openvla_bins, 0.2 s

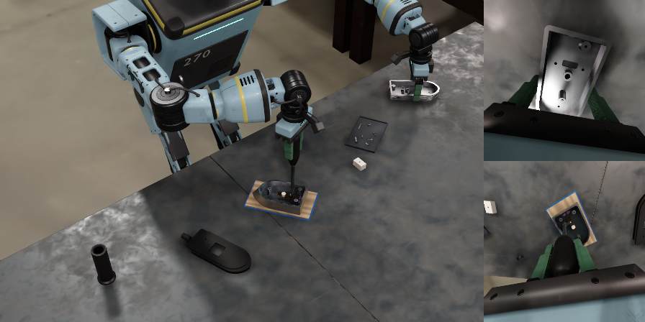R 139 -29 1795, 4 72 69, -56 58 -58, 35. L 579 -240 2234, 4 73 68, 7 -68 73, 82. Base. Camera 2164, -4 -72 -69

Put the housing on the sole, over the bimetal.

128 128 128 128 128 128 0 128 128 128 128 128 128 167 128 128 128
